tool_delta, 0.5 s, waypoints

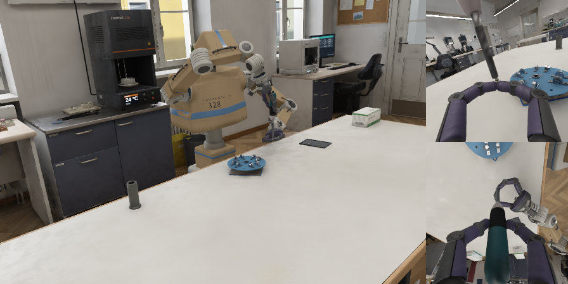R 259 373 1616, 35 93 13, -33 0 94, 24, tips 0 -19 145, 0 21 146. L 258 533 1613, -22 -1 -98, -95 22 21, 0, tips 0 7 130, 0 -6 130. Base. Camera 643, -2 31 95, 100 7 0

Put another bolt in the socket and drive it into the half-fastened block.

R500500499500500500485t500527487i500459477 L501500500500500509500t500498499i500503497 B500500500
